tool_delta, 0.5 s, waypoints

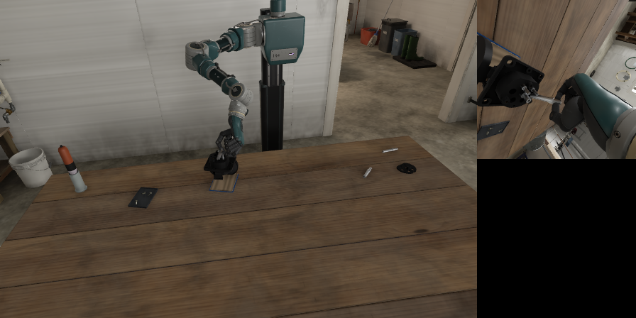R -103 565 890, -78 53 -32, 60 50 -63, 0, tips 18 36 106, 19 56 107, 7 45 63, -11 43 56, -22 42 51. Base. Camera 761, -3 56 83, 100 6 0

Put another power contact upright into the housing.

R502505502493499507500t501506497i501495497m500500501r500500500l500500501 B500500500
